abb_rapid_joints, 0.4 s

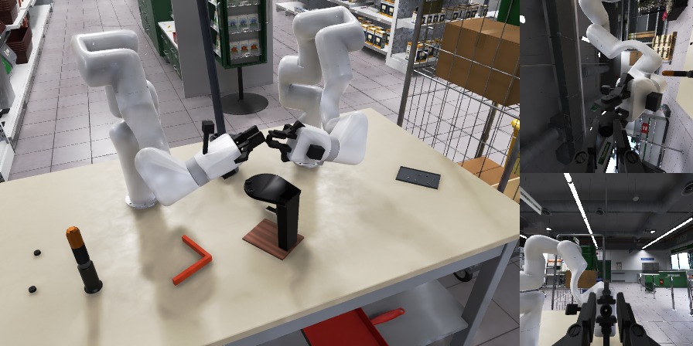R joints 36 3 -29 139 111 105 -141, 444 -38 376, 0 92 39, 100 0 0, 27. L joints 46 7 -39 139 112 107 -53, 444 30 356, 0 -93 37, 0 -37 -93, 18. Camera 1282 -328 856, -78 29 -55, 36 93 -3
T_ROB_R: MoveAbsJ [35.5,3.5,-28.7,139.3,110.7,105.2,-140.9], vmax, fine, tool0;
T_ROB_R: g_MoveTo 26.8;
T_ROB_L: MoveAbsJ [46.3,7.2,-39.2,139.1,111.7,107.2,-52.6], vmax, fine, tool0;
T_ROB_L: g_MoveTo 17.6;

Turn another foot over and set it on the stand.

T_ROB_R: MoveAbsJ [35.9,3.9,-28.3,139.1,111.4,104.9,-141.3], vmax, fine, tool0;
T_ROB_L: g_MoveTo 11.9;
